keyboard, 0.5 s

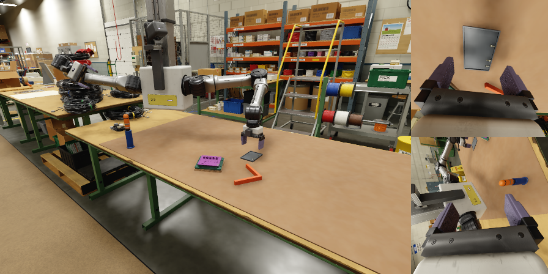R -639 112 1274, 87 50 -6, -49 82 -31, 92. L 241 461 1120, 2 100 1, 73 -1 -69, 94. Base. Camera 537, -1 35 94, 100 2 0

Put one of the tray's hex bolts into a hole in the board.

L> d7 r7 w2 i5 e17 l9
